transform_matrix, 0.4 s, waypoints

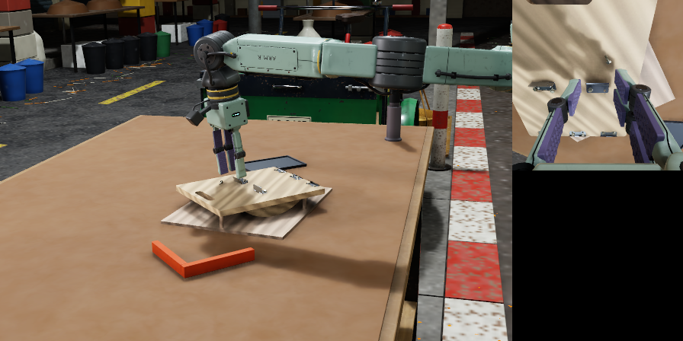R 825 160 79, -9 -9 -99, 73 -68 0, 41. Base. Camera 386 1511 483, 27 -92 -28, -96 -27 -2
matrix: 0.672 0.735 -0.089 0.825 0.729 -0.678 -0.094 0.160 -0.129 -0.002 -0.992 0.079; gripper: 0.041
base: 0.000 0.000 0.000

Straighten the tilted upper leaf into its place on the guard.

matrix: 0.660 0.741 -0.125 0.818 0.728 -0.672 -0.136 0.153 -0.185 -0.002 -0.983 0.068; gripper: 0.042
